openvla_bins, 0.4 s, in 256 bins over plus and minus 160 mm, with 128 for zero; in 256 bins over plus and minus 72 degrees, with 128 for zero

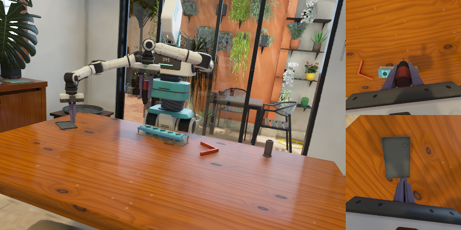R -600 37 1535, -2 98 19, 89 -7 46, 2. L -145 -103 1348, -9 97 25, -94 -16 30, 34. Base. Camera 500, 10 -97 -23

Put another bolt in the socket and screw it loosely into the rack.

180 131 111 112 71 99 0 128 128 128 128 128 128 0 128 128 128
